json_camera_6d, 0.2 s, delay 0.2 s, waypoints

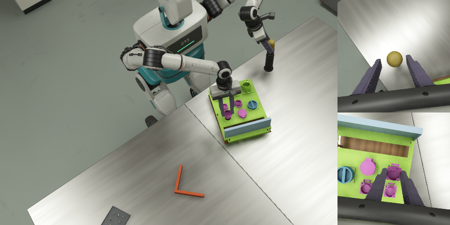R 273 -2 1822, 18 68 71, -97 25 0, 34. L 480 -321 1868, 54 40 74, 9 85 -52, 62. Base. Camera 1663, -14 -52 -85
{"right": {"position": [0.273, -0.002, 1.822], "rotation": [0.182, 0.686, -0.704, -0.968, 0.252, -0.004], "gripper": 0.034}, "left": {"position": [0.480, -0.321, 1.868], "rotation": [0.836, -0.347, -0.424, 0.086, 0.847, -0.524], "gripper": 0.062}, "base": [0.000, 0.000, 0.000]}

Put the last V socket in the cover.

{"right": {"position": [0.273, -0.001, 1.823], "rotation": [0.182, 0.687, -0.703, -0.967, 0.254, -0.003], "gripper": 0.023}, "left": {"position": [0.480, -0.321, 1.868], "rotation": [0.837, -0.347, -0.424, 0.086, 0.847, -0.524], "gripper": 0.062}, "base": [0.000, 0.000, 0.000]}
